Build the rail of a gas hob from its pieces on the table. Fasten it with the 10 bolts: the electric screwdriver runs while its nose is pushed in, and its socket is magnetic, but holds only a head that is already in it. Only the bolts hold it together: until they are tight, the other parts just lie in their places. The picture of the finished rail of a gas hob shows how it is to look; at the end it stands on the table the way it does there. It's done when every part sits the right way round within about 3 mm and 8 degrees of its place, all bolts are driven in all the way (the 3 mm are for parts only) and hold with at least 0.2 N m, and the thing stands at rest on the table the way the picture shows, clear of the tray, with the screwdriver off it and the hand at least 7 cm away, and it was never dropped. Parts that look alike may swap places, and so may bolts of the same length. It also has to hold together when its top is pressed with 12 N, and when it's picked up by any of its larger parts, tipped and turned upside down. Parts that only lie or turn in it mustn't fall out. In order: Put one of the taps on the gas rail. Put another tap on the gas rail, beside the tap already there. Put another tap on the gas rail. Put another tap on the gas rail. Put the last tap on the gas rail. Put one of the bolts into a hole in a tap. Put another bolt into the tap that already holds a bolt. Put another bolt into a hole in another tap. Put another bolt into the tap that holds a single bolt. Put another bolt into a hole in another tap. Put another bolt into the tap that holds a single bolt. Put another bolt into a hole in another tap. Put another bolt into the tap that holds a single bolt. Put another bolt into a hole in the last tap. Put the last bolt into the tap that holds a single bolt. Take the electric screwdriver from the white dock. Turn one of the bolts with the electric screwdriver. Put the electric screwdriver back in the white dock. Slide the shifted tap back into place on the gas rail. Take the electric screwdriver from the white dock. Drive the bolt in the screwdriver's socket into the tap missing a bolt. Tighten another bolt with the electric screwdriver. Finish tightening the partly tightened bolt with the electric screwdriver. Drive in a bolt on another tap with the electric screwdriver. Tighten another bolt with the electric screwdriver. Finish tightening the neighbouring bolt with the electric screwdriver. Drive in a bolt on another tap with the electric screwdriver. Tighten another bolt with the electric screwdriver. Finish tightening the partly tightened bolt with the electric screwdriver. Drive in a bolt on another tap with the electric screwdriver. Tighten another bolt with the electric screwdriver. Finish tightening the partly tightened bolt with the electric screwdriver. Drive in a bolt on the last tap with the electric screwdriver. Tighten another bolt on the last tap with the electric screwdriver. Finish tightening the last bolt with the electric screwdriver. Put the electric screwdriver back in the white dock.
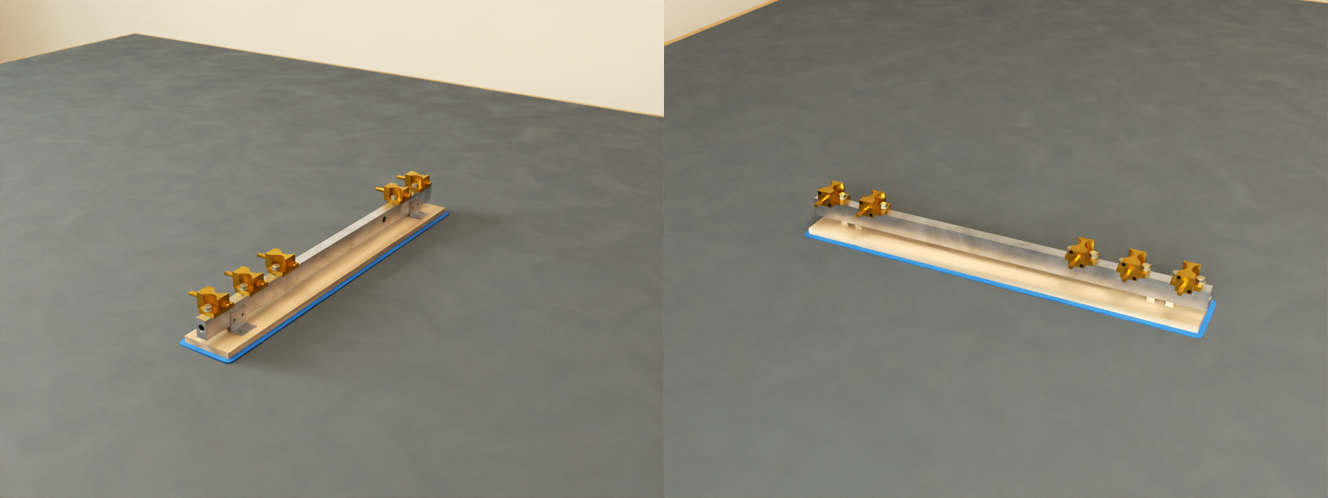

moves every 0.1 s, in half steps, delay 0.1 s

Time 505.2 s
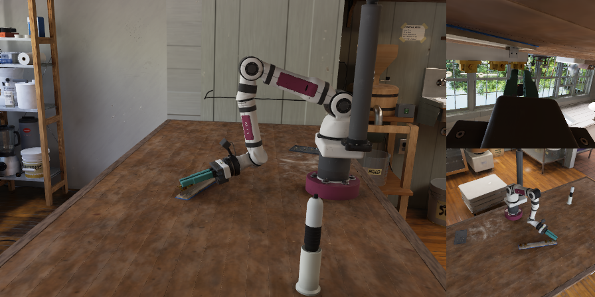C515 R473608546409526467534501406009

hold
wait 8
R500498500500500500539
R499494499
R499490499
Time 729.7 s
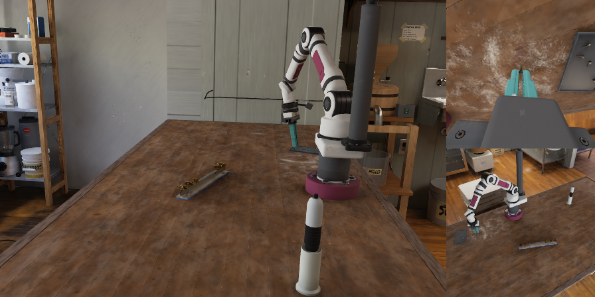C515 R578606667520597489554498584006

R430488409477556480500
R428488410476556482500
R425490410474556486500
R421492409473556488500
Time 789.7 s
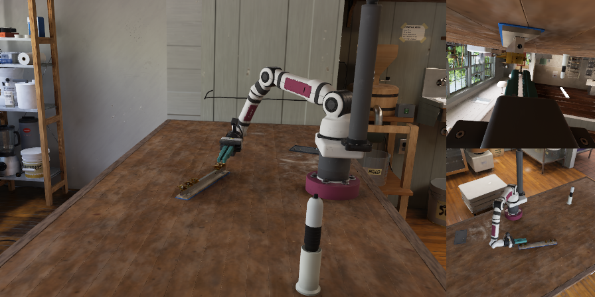C515 R502605600473524407596500472006

R484506504
R490508504
R494510503
R496508501
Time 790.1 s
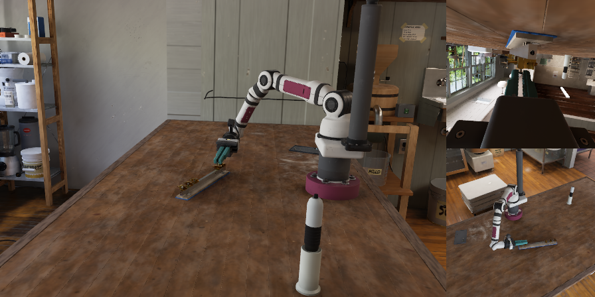C515 R500606601473524407596500472006

R499506499
R500504500
hold
hold
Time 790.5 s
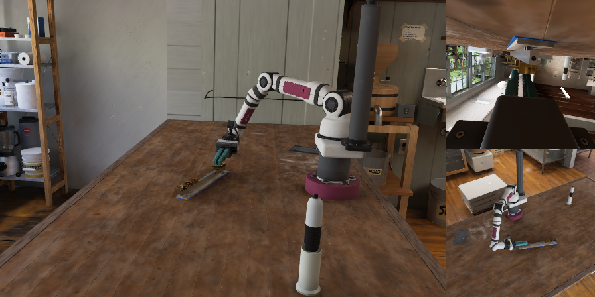C515 R499607601472524407596500472006

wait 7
R500502500
R501504499500498500500
hold
hold
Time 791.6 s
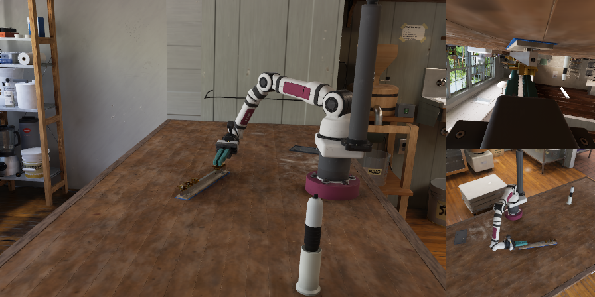C515 R500608601473524407596500472006

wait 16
R499500501
R499502501
R499502501499500499500
hold
hold
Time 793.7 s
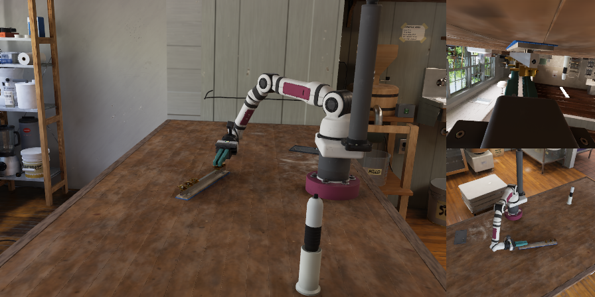C515 R499608601473524407596500472006

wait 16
R501500499501502499500
hold
hold
hold
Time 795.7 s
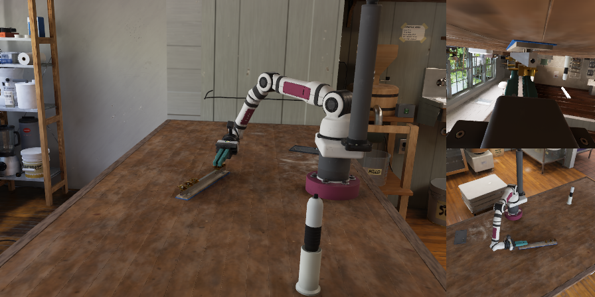C515 R499608601473524407596499471006

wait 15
R500500500500500500503
hold
hold
hold
hold
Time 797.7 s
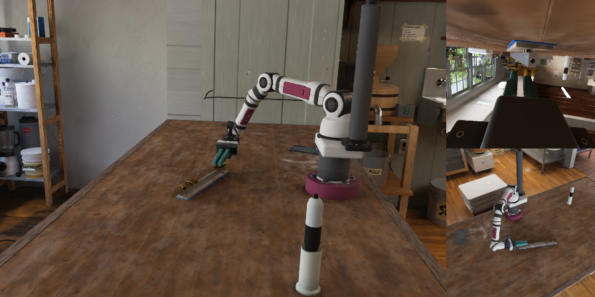C515 R499608601473524407596499472009

hold
hold
hold
hold
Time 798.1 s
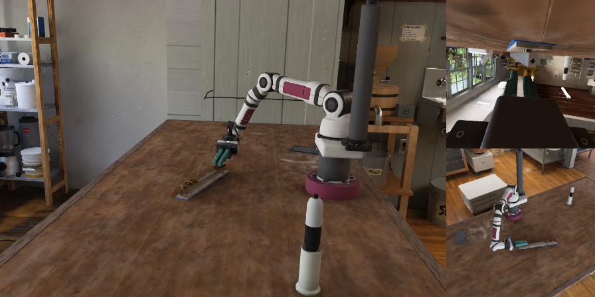C515 R499608601473524407596499472009

hold
hold
hold
hold
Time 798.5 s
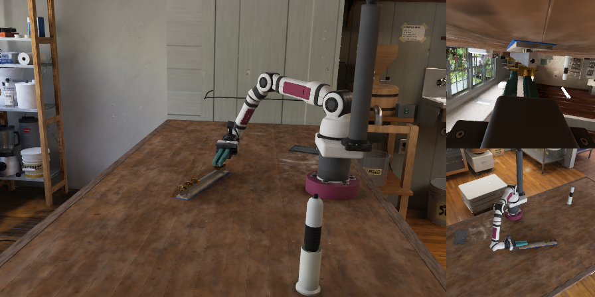C515 R499608601473524407596499472009

hold
hold
R500500500500500500539
R500498500
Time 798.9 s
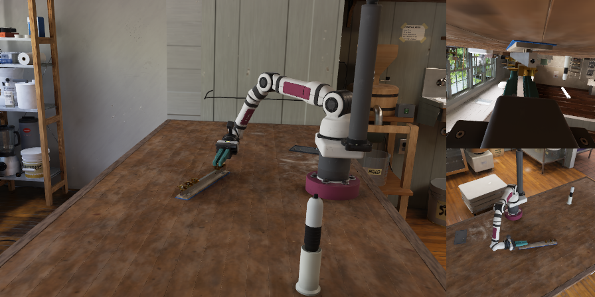C515 R499608601473524407596499472009

R500494500
R500492500
R500490500
R500492500
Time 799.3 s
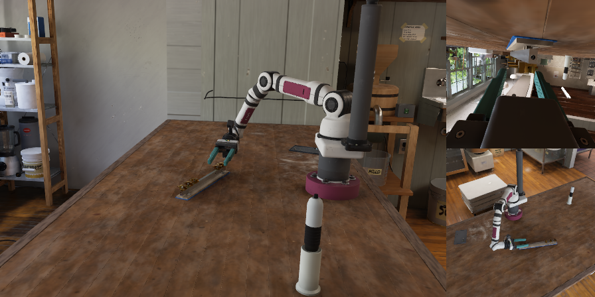C515 R499607601472524407596499471048

hold
hold
hold
hold
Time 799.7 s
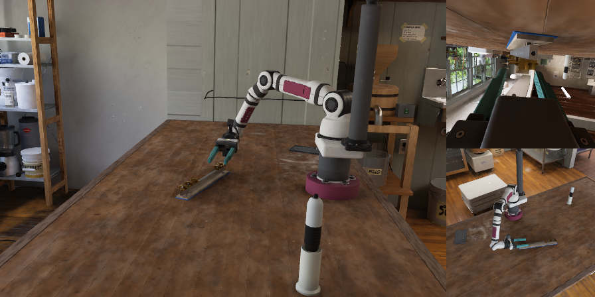C515 R499606601473524407596499471048

hold
hold
hold
hold
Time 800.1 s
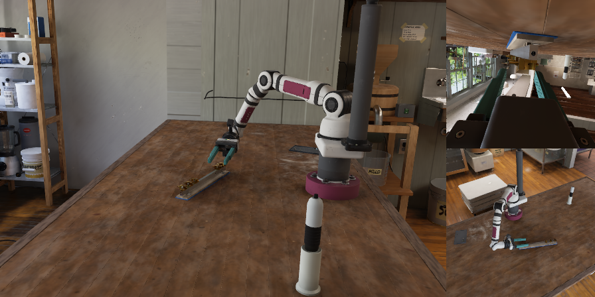C515 R499606601473524407596499472048

hold
hold
hold
hold
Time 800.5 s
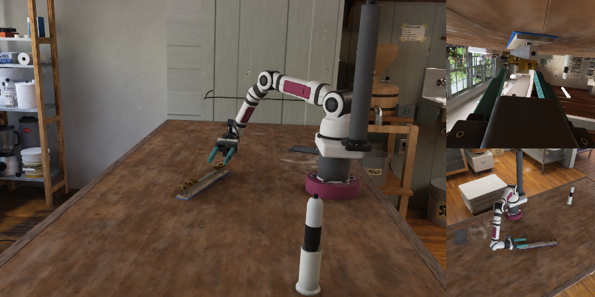C515 R499606601473524407596499472048

hold
hold
hold
hold
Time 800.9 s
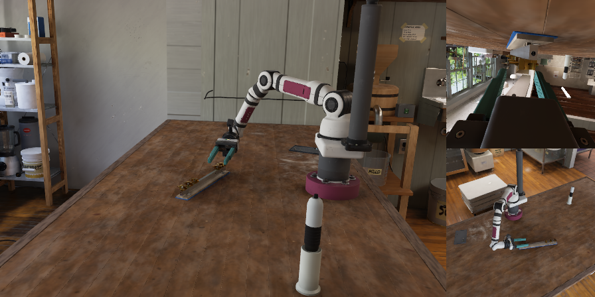C515 R499606601473524407596499472048

hold
hold
hold
hold
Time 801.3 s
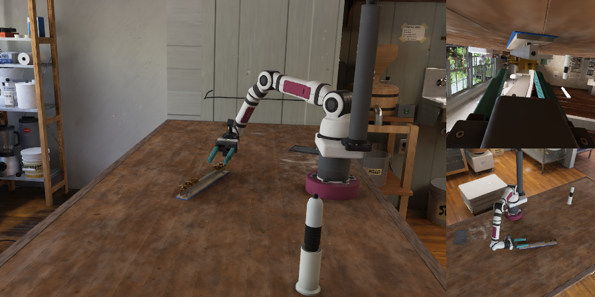C515 R499606601473524407596499472048

hold
hold
hold
hold
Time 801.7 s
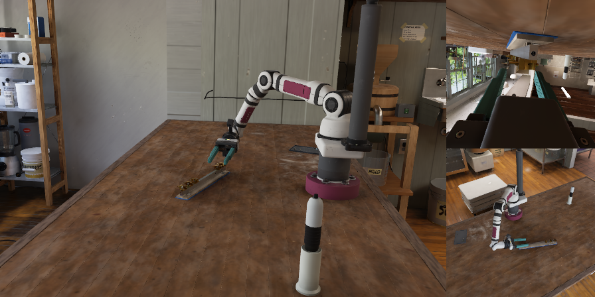C515 R499606601473524407596499472048

hold
hold
hold
hold
